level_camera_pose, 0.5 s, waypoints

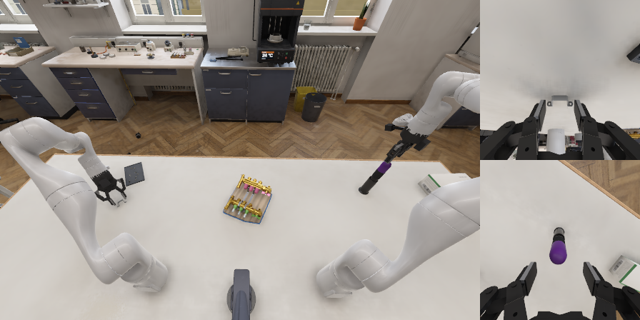R 656 563 542, 0 100 0, 88 0 48, 71. L -605 796 479, 39 82 -42, 73 0 68, 45. Camera 826, 0 73 68, 100 0 0
R664641386500600500588500548071 L349699370539582458573500568045

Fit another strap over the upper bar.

L349699370539582458573500569004
